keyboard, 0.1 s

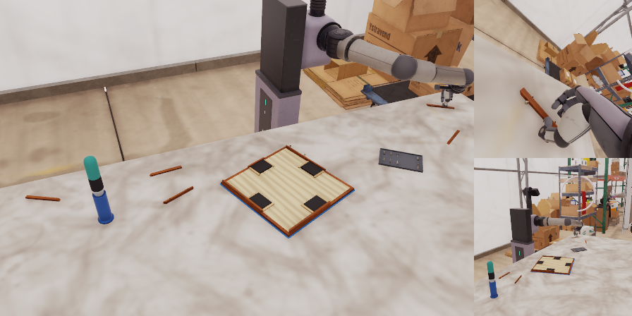R 874 900 1534, 0 100 1, 23 -1 97, 10, tips 14 23 90, 15 56 91, 5 36 63, -8 34 55. Base. Camera 914, 0 61 79, 100 0 0

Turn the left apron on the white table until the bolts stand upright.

> a1 f4
